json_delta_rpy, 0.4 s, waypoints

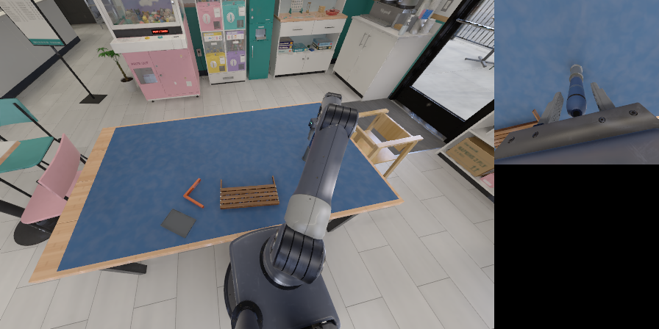R 595 -374 188, 0 0 -100, -11 -99 0, 56. Base. Camera 14 137 836, 59 -12 -80, -20 -98 0

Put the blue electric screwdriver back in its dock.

{"arm": {"position": {"x": 0.5, "y": 0.5, "z": 56.4}}, "base": {"forward": 0.0, "left": 0.1, "turn_left": 0.0}}
